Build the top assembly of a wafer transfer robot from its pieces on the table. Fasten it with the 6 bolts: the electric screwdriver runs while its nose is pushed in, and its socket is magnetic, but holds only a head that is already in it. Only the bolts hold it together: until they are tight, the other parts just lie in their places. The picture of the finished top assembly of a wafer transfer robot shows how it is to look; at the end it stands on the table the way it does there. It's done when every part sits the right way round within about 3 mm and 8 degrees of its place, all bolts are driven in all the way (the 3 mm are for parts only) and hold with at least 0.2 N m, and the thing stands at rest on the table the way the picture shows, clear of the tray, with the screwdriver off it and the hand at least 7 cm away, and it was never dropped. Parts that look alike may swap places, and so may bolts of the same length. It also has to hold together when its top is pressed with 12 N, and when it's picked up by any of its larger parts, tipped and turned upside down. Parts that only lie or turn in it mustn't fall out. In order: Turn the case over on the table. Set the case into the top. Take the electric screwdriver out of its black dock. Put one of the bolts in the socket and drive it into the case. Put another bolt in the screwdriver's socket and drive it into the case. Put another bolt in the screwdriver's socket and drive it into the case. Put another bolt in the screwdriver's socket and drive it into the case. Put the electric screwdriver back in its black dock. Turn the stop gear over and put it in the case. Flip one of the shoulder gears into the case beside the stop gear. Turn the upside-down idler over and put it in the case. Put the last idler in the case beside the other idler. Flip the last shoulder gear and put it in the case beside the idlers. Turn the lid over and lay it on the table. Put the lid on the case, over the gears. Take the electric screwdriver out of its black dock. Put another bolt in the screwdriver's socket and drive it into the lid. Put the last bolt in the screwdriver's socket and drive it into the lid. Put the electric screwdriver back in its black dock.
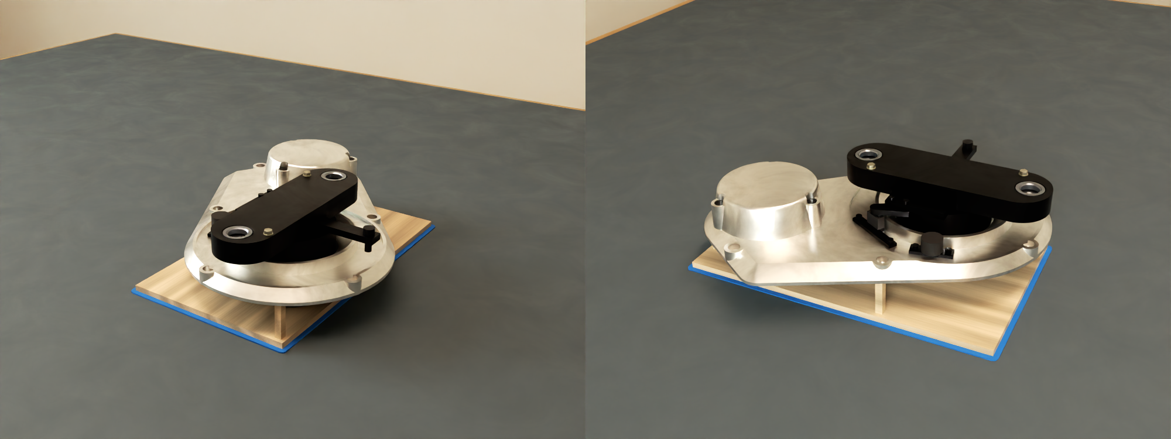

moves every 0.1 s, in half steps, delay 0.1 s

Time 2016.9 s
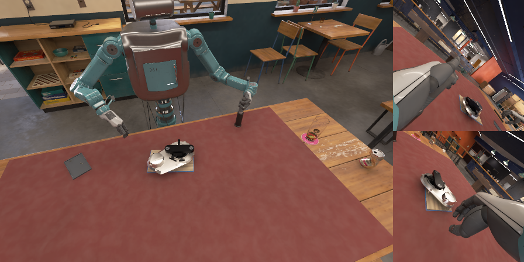C545 R405672416513599494575486436020t515529625i524564625m506565625e333647484 L559661471408500462462500592000t562403579i523444586m505443587e540662558

Lm500502496
Li500502496m500502496
Lm500502496
Li500502496
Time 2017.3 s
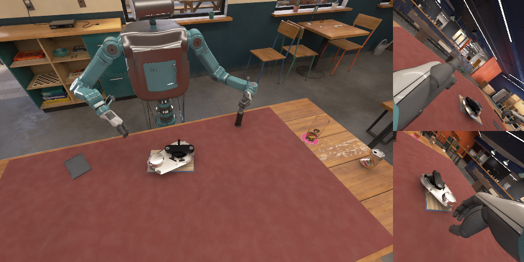C545 R405672416513599494575486436020t515529625i524564625m506565625e333647484 L559661471407500462462500593000t565405580i522445584m505445584e540662558

Lm500502496
hold
Li500502496m500502496
hold
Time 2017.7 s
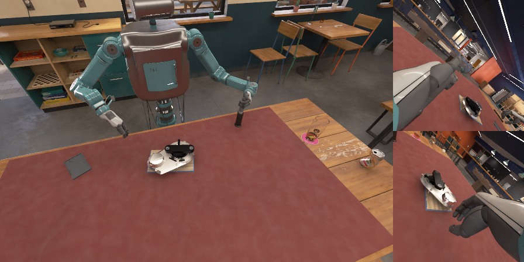C545 R405672416513599494575486436020t515529625i524564625m506565625e333647484 L559661471407500462462500593000t565405580i522446583m505446583e540662558

Lm500502496
Li500502496
hold
Lm500502496
Li500502496
hold
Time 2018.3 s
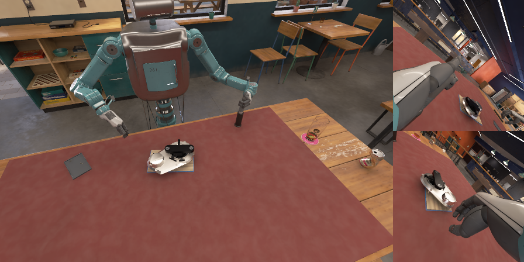C545 R405672416513599494575486436020t515529625i524564625m506565625e333647484 L559661471407500462462500593000t565405580i522447582m505447583e540662558

Lm500502496
Li500502496
hold
hold
Lm500502496
hold
Li500502496
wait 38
L502496502
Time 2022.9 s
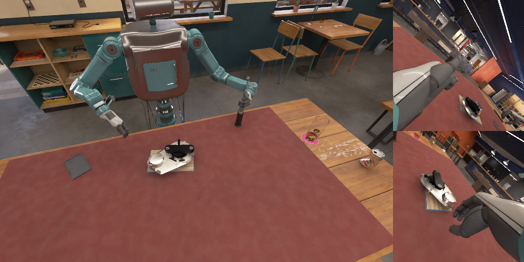C545 R405672416513599494575486436020t515529625i524564625m506565625e333647484 L559661471407500462462500593000t565405580i522449582m505448582e540662558

L502482502e509492509
L504460502
L502434504i500502497m500501496
L500418502m500501496
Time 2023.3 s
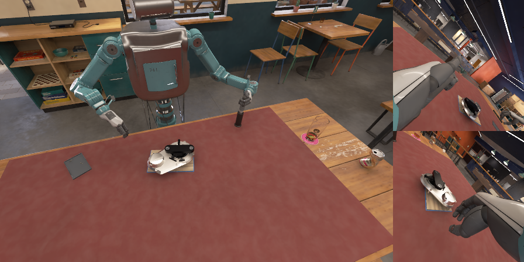C545 R405672416513599494575486436020t515529625i524564625m506565625e333647484 L559657471407499462462500593000t565405580i522450581m505449581e541661559

L498406500i500501496
L500398500i500501496m500501496
L500396500
L500402500m500501496
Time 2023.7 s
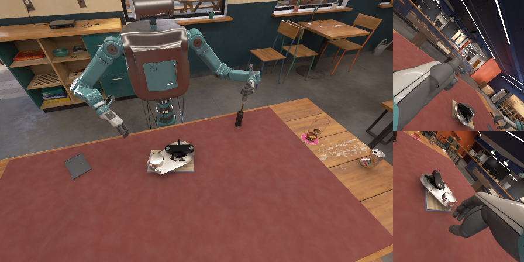C545 R405672416513599494575486436020t515529625i524564625m506565625e333647484 L559638471407500462462500593000t566405580i522450581m505450581e546657562

L498416500i500501496
L500438498m500501496
L500468498
Li500501496
